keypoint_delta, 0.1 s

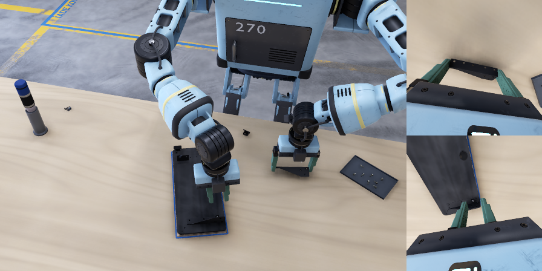R 46 867 599, 8 100 -3, 99 -8 10, 30. L 281 934 757, -1 100 0, 100 1 0, 105. Base. Camera 959, 0 72 69, 100 -1 0

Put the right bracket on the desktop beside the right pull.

R478495530547502491543484497 L499483500491501495500497505 B500500500
